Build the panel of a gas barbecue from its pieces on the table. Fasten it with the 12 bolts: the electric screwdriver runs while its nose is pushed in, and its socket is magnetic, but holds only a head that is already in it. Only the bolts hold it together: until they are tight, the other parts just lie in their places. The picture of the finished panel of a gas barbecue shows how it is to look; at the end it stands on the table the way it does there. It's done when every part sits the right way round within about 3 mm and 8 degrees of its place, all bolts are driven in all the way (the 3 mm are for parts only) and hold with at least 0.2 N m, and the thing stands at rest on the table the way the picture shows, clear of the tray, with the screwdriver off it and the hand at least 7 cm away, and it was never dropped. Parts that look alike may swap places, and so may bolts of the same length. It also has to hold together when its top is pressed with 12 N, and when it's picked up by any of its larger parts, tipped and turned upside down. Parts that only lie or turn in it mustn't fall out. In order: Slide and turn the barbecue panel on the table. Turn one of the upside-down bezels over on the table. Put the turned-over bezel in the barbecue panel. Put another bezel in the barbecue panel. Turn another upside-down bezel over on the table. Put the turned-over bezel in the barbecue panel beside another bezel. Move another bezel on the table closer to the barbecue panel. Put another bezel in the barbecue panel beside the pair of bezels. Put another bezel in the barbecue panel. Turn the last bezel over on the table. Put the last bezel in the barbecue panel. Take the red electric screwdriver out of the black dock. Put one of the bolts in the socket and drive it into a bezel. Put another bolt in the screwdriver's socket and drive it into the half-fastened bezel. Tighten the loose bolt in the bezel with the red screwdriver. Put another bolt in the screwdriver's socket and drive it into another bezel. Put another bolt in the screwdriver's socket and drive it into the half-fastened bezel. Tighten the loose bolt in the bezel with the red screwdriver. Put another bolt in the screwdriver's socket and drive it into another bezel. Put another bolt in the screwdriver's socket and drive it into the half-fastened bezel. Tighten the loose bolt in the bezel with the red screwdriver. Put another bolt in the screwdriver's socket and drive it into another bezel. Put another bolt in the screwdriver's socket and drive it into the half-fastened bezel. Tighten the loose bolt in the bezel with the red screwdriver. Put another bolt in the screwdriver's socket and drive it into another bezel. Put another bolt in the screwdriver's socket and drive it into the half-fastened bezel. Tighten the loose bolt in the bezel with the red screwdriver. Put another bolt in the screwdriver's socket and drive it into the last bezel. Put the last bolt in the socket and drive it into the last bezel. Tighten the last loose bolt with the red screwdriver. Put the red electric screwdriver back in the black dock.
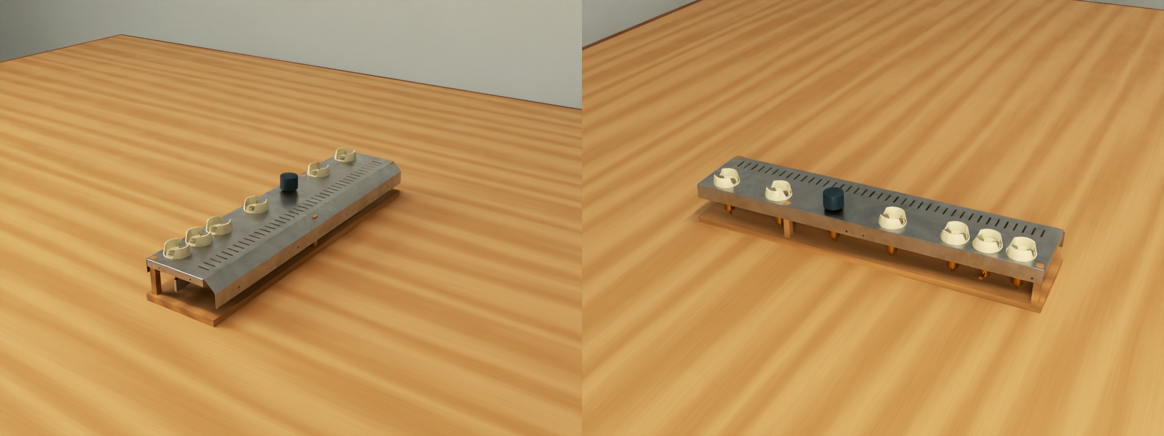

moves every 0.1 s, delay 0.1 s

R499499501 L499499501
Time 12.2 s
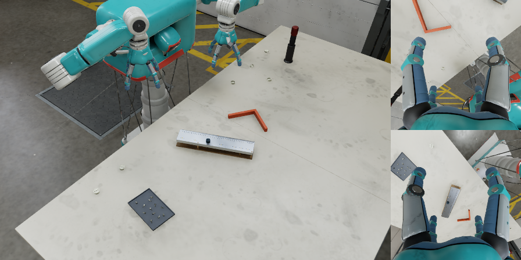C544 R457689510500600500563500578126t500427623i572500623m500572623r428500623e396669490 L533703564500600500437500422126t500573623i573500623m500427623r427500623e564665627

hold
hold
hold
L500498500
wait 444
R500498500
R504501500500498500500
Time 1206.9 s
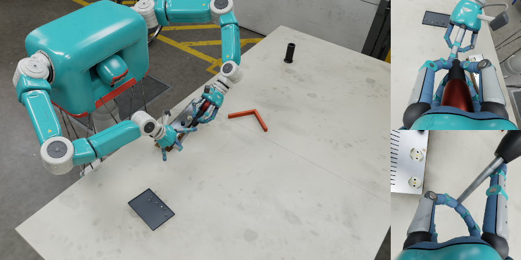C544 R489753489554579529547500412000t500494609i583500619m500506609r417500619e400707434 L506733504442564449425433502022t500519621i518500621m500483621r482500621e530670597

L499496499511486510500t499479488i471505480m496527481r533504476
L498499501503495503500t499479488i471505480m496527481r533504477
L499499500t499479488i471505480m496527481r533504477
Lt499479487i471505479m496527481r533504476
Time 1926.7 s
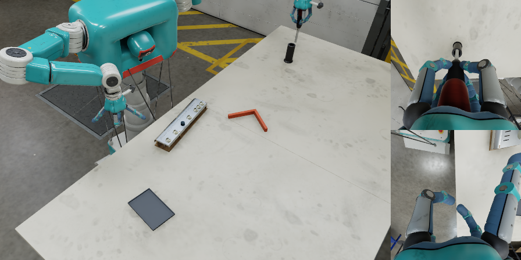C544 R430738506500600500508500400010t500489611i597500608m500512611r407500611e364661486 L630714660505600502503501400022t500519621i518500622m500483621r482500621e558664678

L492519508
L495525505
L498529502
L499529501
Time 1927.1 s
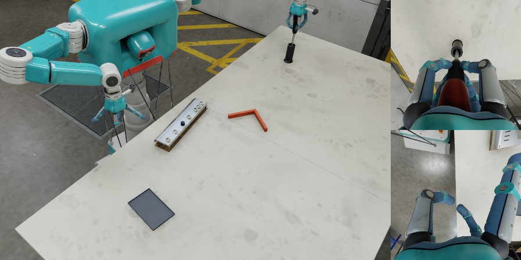C544 R430738506500600500508500400010t500489611i597500608m500512611r407500611e364661486 L627724663504600502503502400022t500519621i518500622m500484621r482500621e556666684

L499526500
L500522500500500500500
L500515500
L500508501
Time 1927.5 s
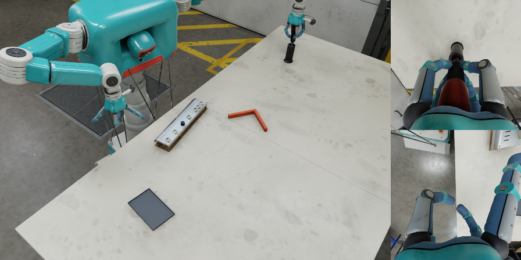C544 R430738506500600500508500400010t500489611i596500608m500512611r407500611e364661486 L627736663504600502503502400022t500519621i518500622m500483621r482500621e557670683

L499502501
hold
hold
hold
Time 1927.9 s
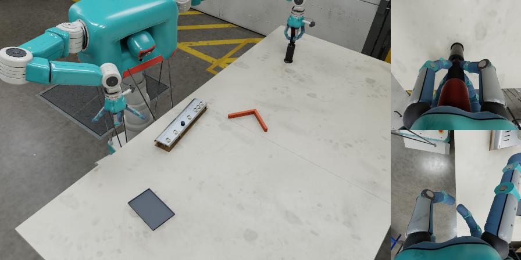C544 R430738506500600500508500400010t500489611i597500608m500512611r407500611e364661486 L627738663504600502503502400022t500519621i518500622m500483621r482500621e557671683

hold
hold
hold
hold
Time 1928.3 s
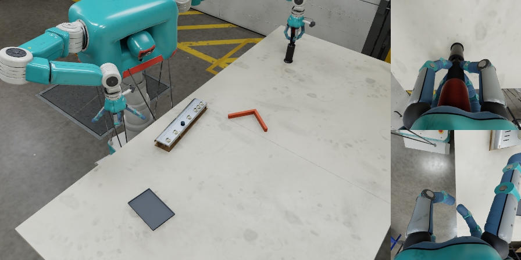C544 R430738506500600500508500400010t500489611i597500608m500512611r407500611e364661486 L627738663504600502503502400022t500519621i518500622m500483621r482500621e557671683

hold
hold
hold
hold
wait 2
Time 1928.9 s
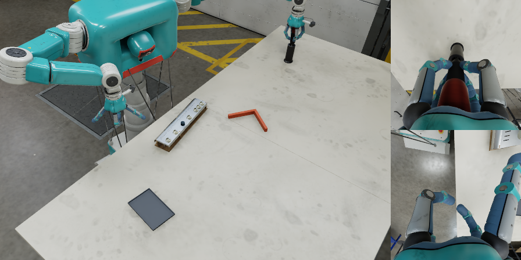C544 R430738506500600500508500400010t500489611i597500608m500512611r407500611e364661486 L627738663504600502503502400022t500519621i518500622m500483621r482500621e557671683

L499499501
L499500501
L499501501
L499502500
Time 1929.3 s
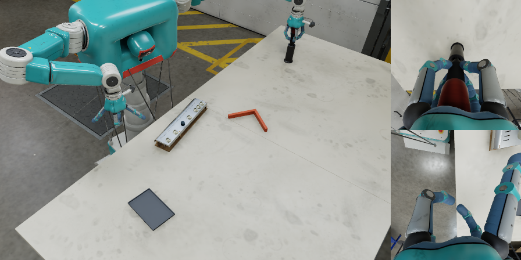C544 R430738506500600500508500400010t500489611i597500608m500512611r407500611e364661486 L627739663504600502503502400022t500519621i518500622m500484621r482500621e557671683

L499502500
L500501500
L500501501
L499500501
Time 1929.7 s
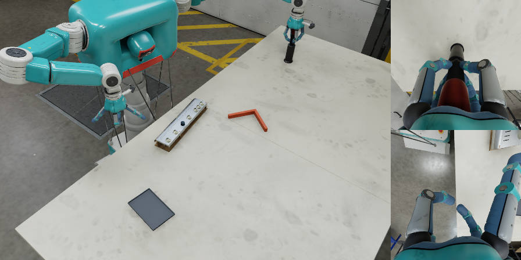C544 R430738506500600500508500400010t500489611i597500608m500512611r407500611e364661486 L627741663504600502503502400022t500519621i518500622m500484621r482500621e557671683

hold
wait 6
L500498500t500484491i472500483m501526483r528500482
Lt500487493i477499487m501522487r523500486
Lt500494497i488500495m500511495r512500494
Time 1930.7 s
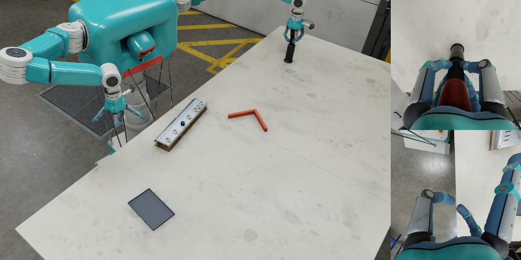C544 R430738506500600500508500400010t500489611i597500608m500512611r407500611e364661486 L627741663504600502503502400022t500519621i518500622m500483622r482500621e557672683

Lt500500499i499500500m500501500r501500500
Lt500501500i501500500m500499500r499500500
Lt500502500i502500500m500498500r498500500
Lt500502500i502500499
L499497501i501500499m500499499
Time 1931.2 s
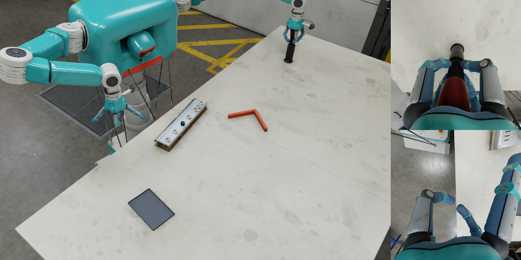C544 R430738506500600500508500400010t500489611i597500608m500512611r407500611e364661486 L627741663504600502503502400027t500521621i521500623m500481623r480500622e557672683

Lt500499500
Lt500498500
Lt500508501i510500501m500489501r490500501
L499497500i508500501m500491501r491500501
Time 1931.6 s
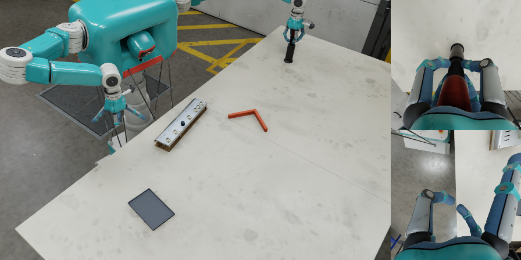C544 R430738506500600500508500400010t500489611i597500608m500512611r407500611e364661486 L627741663504600502503501400028t500521621i522500622m500480622r479500622e557672683

L499493500t500510502i510500501m500489501r490500501
L499488500t500509501i509500500m500491500r491500500
L499481500t500508501i509500500m500491500r491500500
L499473500t500508500i508500500m500491500r491500500
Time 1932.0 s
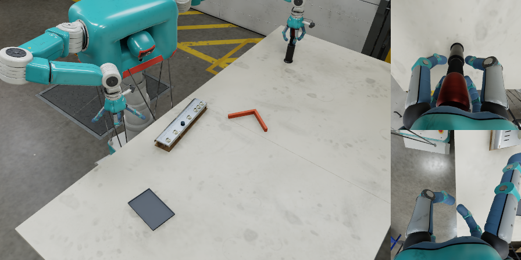C544 R430738506500600500508500400010t500489611i597500608m500512611r407500611e364661486 L627739663504600502503502400051t500533623i532500623m500468623r468500623e557671683

L499466500t500506500i507500500m500493500r493500500
L500461500t500507500i507500500m500493500r493500500
L500463500t500507500i508500500m500492500r492500500
L500468500i505500500m500495500r495500500
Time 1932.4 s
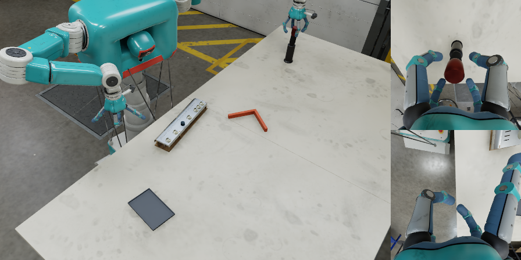C544 R430738506500600500508500400010t500489611i597500608m500512611r407500611e364661486 L627725662504600502503502400069t500542623i541500623m500459623r459500623e556667684

L500475501t500507500i507500500m500493500r493500500
L499483502t500506500i507500500m500493500r493500500
L499490501i505500500
Lm500497500
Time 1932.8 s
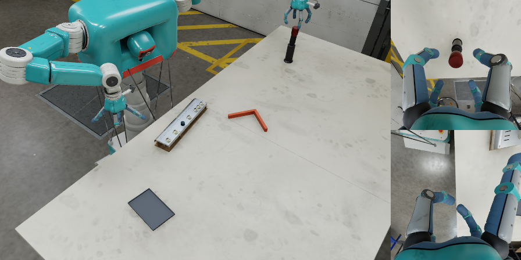C544 R430738506500600500508500400010t500489611i597500608m500512611r407500611e364661486 L627715662504600502503502400085t500550623i549500623m500451623r451500623e556664684

hold
hold
hold
hold
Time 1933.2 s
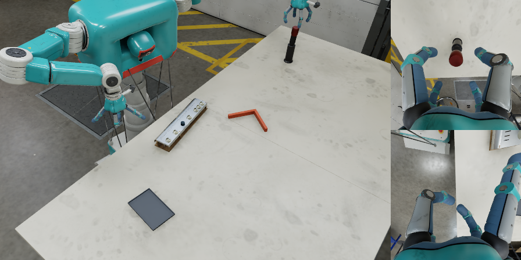C544 R430738506500600500508500400010t500489611i597500608m500512611r407500611e364661486 L627714663504600502503502400089t500552623i551500623m500449623r448500623e556664683

hold
hold
hold
hold
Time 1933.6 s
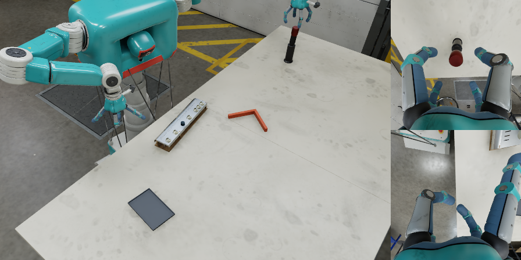C544 R430738506500600500508500400010t500489611i597500608m500512611r407500611e364661486 L627714663504600502503502400089t500552623i551500623m500449623r448500623e556664683

hold
R499498499
R497498498
R496498497
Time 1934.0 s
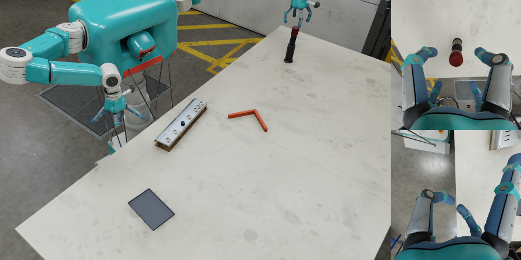C544 R430738505500600500508500400010t500489611i597500608m500512611r407500611e364661486 L627714663504600502503502400089t500552623i551500623m500449623r448500623e556664683

R495498496
R495498496
R495498497
hold
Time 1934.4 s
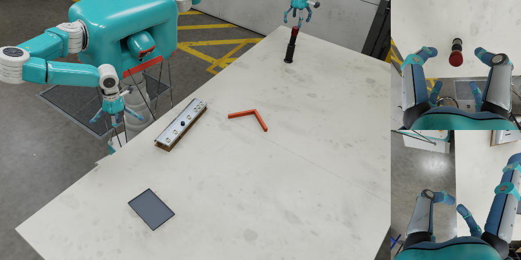C544 R428738504500600500508500400010t500489611i597500608m500512611r407500611e362661487 L627714662504600502503502400089t500552623i551500623m500449623r448500623e556664683

R498498500
hold
hold
hold
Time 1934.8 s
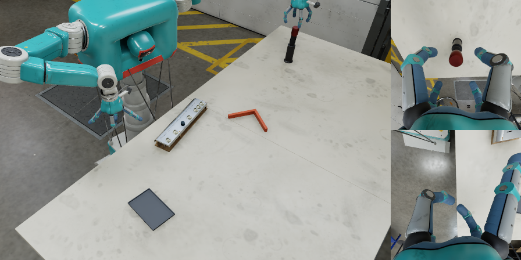C544 R427738503500600500508500400010t500489611i596500608m500512611r407500611e361661487 L627714662504600502503502400089t500552623i551500623m500449623r448500623e556664683

hold
hold
hold
hold
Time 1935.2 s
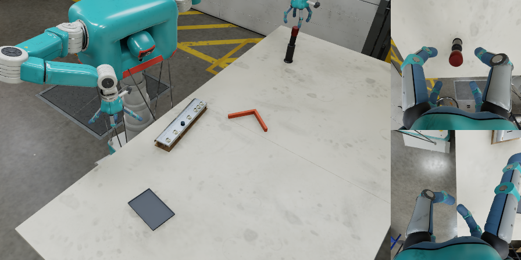C544 R427738503500600500508500400010t500489611i597500608m500512611r407500611e361661487 L627714662504600502503502400089t500552623i551500623m500449623r448500623e556664683

hold
hold
hold
hold
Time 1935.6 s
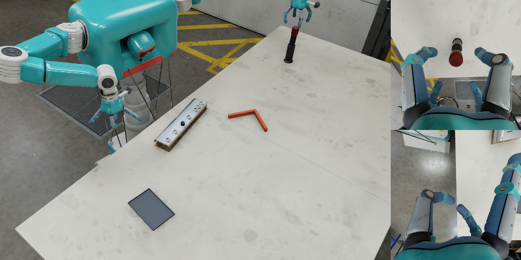C544 R427738503500600500508500400010t500489611i597500608m500512611r407500611e361661487 L627714663504600502503502400089t500552623i551500623m500449623r448500623e556664683

hold
hold
hold
hold
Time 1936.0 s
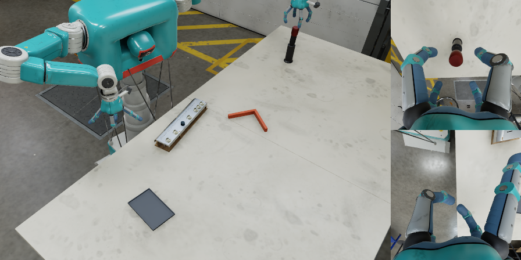C544 R427738503500600500508500400010t500489611i597500608m500512611r407500611e361661487 L627714663504600502503502400089t500552623i551500623m500449623r448500623e556664683

hold
hold
hold
hold
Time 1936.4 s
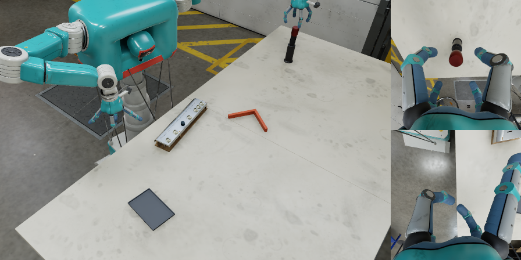C544 R427738503500600500508500400010t500489611i597500608m500512611r407500611e361661487 L627714662504600502503502400089t500552623i551500623m500449623r448500623e556664683

hold
hold
hold
hold
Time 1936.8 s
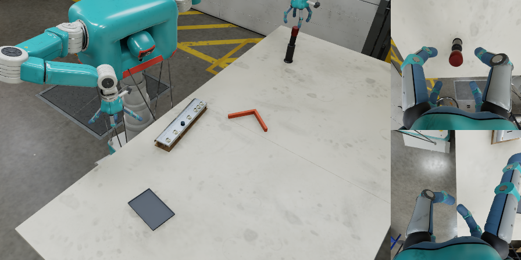C544 R427738503500600500508500400010t500489611i597500608m500512611r407500611e361661487 L627714662504600502503502400089t500552623i551500623m500449623r448500623e556664683

hold
hold
hold
hold
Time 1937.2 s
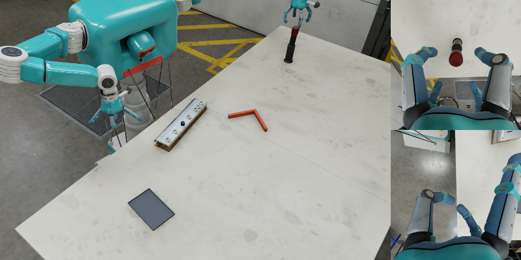C544 R427738503500600500508500400010t500489611i597500608m500512611r407500611e361661487 L627714662504600502503502400089t500552623i551500623m500449623r448500623e556664683

hold
hold
hold
hold
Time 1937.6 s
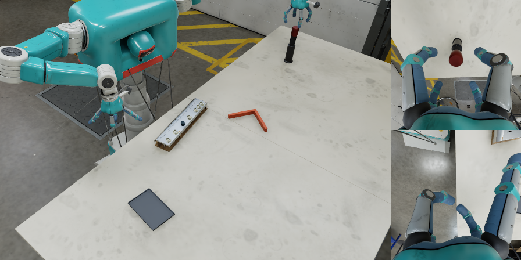C544 R427738503500600500508500400010t500489611i597500608m500512611r407500611e361661487 L627714662504600502503502400089t500552623i551500623m500449623r448500623e556664683

hold
hold
hold
hold
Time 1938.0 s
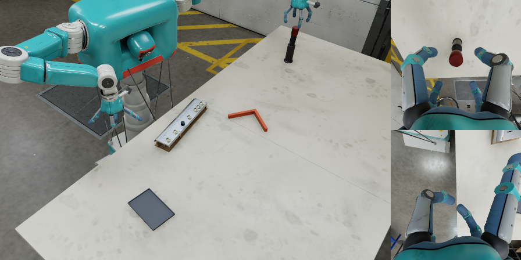C544 R427738503500600500508500400010t500489611i597500608m500512611r407500611e361661487 L627714662504600502503502400089t500552623i551500623m500449623r448500623e556664683

hold
hold
hold
hold
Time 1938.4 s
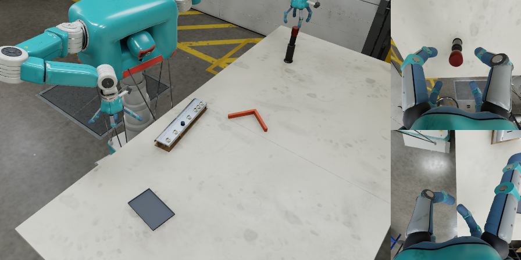C544 R427738503500600500508500400010t500489611i597500608m500512611r407500611e361661487 L627714662504600502503502400089t500552623i551500623m500449623r448500623e556664683

hold
hold
hold
hold
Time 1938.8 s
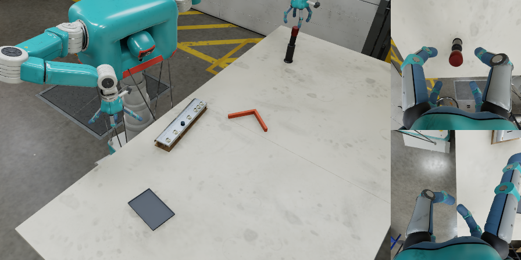C544 R427738503500600500508500400010t500489611i597500608m500512611r407500611e361661487 L627714662504600502503502400089t500552623i551500623m500449623r448500623e556664683

hold
hold
hold
hold
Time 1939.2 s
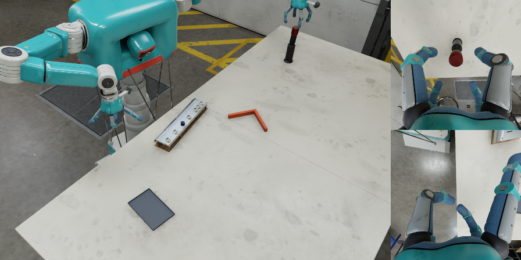C544 R427738503500600500508500400010t500489611i597500608m500512611r407500611e361661487 L627714662504600502503502400089t500552623i551500623m500449623r448500623e556664683

hold
hold
hold
hold
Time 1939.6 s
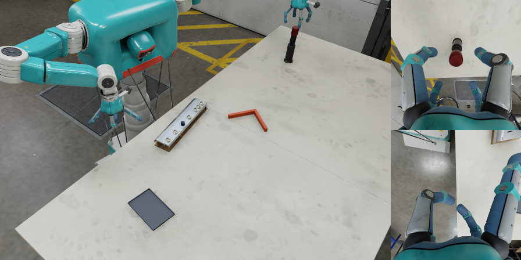C544 R427738503500600500508500400010t500489611i597500608m500512611r407500611e361661487 L627714662504600502503502400089t500552623i551500623m500449623r448500623e556664683

done
